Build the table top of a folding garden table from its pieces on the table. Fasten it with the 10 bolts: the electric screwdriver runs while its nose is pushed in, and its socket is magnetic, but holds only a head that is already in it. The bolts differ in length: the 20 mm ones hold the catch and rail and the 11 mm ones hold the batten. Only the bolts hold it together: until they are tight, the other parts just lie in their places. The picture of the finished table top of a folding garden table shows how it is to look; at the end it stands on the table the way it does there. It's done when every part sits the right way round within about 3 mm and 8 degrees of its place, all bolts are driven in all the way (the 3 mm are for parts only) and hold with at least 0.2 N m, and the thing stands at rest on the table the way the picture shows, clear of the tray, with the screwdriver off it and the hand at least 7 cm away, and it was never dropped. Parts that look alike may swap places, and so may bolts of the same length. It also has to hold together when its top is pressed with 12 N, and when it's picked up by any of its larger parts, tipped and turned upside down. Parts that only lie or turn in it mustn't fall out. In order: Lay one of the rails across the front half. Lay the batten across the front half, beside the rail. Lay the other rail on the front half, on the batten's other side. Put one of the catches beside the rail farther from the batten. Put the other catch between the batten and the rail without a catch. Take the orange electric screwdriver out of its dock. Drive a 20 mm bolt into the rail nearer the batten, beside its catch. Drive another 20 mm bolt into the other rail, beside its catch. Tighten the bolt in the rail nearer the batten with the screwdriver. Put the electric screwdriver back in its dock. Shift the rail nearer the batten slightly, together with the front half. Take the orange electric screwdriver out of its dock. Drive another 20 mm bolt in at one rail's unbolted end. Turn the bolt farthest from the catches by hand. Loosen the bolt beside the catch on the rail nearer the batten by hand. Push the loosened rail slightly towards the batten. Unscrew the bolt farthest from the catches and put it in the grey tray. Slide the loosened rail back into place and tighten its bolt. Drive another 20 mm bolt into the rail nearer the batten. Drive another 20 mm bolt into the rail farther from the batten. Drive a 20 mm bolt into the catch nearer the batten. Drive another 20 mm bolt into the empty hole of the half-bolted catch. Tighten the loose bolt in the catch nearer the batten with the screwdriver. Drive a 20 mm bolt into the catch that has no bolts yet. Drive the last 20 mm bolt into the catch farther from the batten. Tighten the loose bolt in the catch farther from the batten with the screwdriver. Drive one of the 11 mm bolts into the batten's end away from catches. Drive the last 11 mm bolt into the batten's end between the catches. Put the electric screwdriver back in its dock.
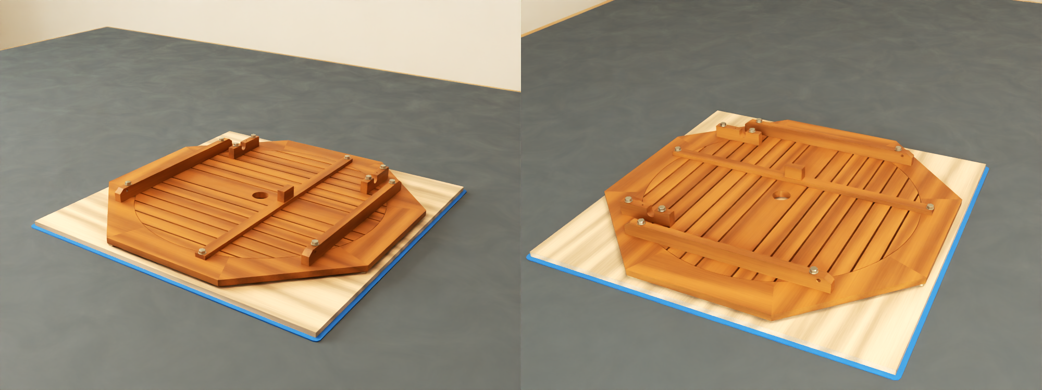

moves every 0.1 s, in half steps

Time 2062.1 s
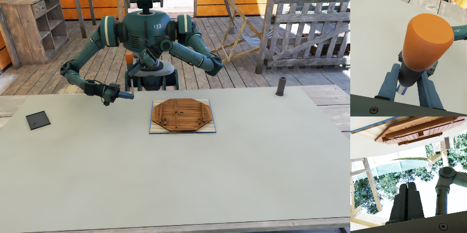C535 R447669541598516487513500599001e346662607 L445636539422561484479499598029e548643573

R502498502498500490500
R502496502498500490500
R500496500498500490500
R500496500498500490500
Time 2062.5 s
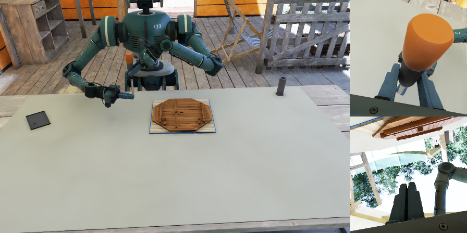C535 R447669541599510487513500599001e348666609 L445636539422561484479499598029e548642573

R502496500498500490500
R502496502498500490500
R502496502498500490500
R500498500498500490500
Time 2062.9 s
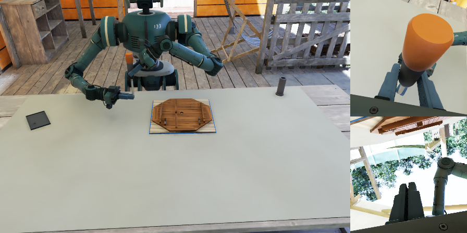C535 R448669542599503486514500599002e350668610 L445636540423561484479499598029e548642573

R502498500498500492500
R502498500500500496500
R500498502
R500502500
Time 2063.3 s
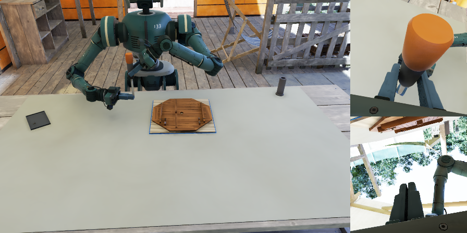C535 R448669541599501486514500599001e351670611 L445636540423561484479499598029e547642573

R500506500
R500506500
R500506502
hold
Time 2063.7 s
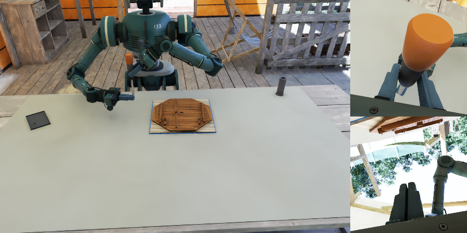C535 R448670542599501486514500599001e352671611 L445637540423562484479499598029e547643573

R500502500
hold
R500500500e521522513
hold
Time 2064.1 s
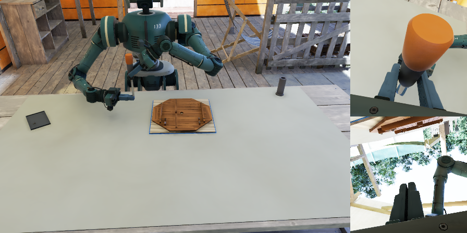C535 R448670541599500486514500599001e354672612 L445637540423562484479499598029e547643573

hold
hold
hold
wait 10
R500502500500500500514
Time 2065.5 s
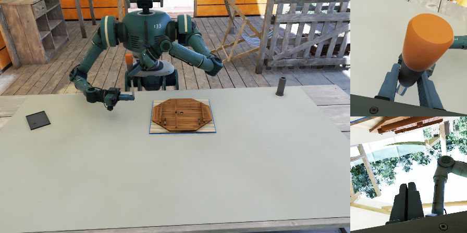C535 R448670541599501486514500599001e355673613 L445637539423562484479499598029e547643573

R500502500500500500511
hold
hold
R496498502
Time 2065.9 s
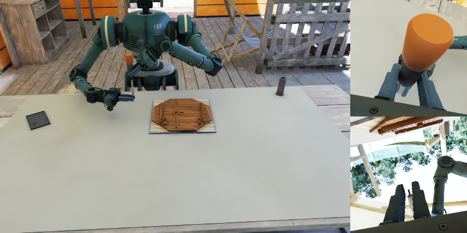C535 R448671541599501486514500599012e355673613 L445637539423562484479499598029e547643573

R488498503
R476500503498500502500
R458504504494498506500
R440506505489498514500
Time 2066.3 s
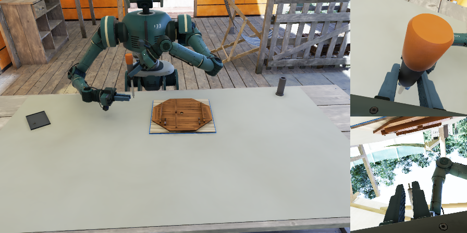C535 R440671542599504487513503599012e352672615 L445637539423562484479499598029e547643573

R424508502483498525500
R414508498474496533500 L504500504
R404510493472494537500 L510504508500504500500
R398512489472492539500 L523508519500512500500
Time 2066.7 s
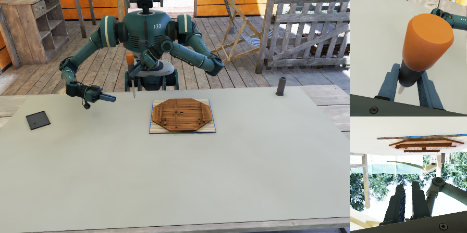C535 R421673541596526487507524597012e341661618 L446637541423562486481499598029e548643574

R394512487474492541500 L539512532500520500500
R396512487476492543500 L552514545500524500500
R396512487478492543500 L562514553500528500500
R398514489480490541500 L567514555500532500500
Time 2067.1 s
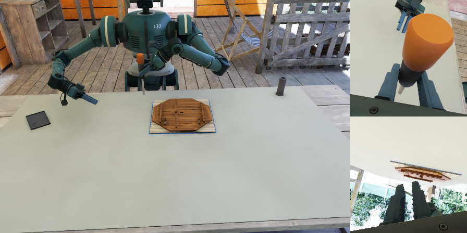C535 R397676538584552486490541591012e334649619 L458641551421562500500500600029e558646581

R400514489482490541500 L567514555500534500500
R400514489484490541500 L567514555502534500500
R398514489486490541500 L567514557502532500500
R396514489490490542500 L569518559500534500500
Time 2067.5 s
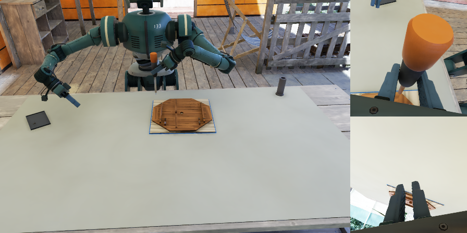C535 R375679536566574484470545584012e330640619 L472644563423561519524500597029e568648590

R396516489492490542500 L571520559500534500500
R394516489496490540500 L569524557502534500500
R392516489498490540500 L568528553502534500500
R392518491500492540500 L560534549500532500500
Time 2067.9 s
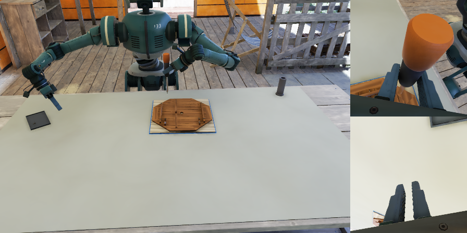C535 R351683534542590486451535580012e329636616 L487649575430561538547500588029e576648601

R392520493502494540500 L550540540500528500500
R392522493506494538500 L537542532502524500500
R398524491508494536500 L523540519502516498500
R406528490508496532500 L512532509500510498500
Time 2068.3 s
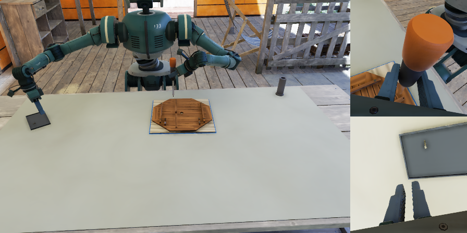C535 R328687532517598492440517579012e331636611 L494658581437561548560499580029e578650607

R414534492511496529500 L506520502
R430538493509498524500 L502508500
R454538494507498518500
R476534495504500510500
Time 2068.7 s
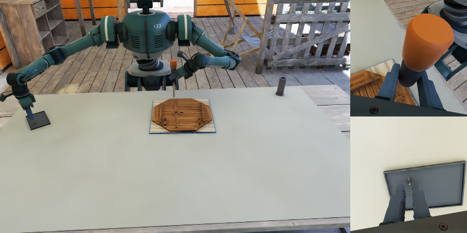C535 R315695531502600499437502578012e334638604 L494660581438561549561500579029e578650608

R492524496502500504500 L500500500
R500512498500500502500
hold
R500502500
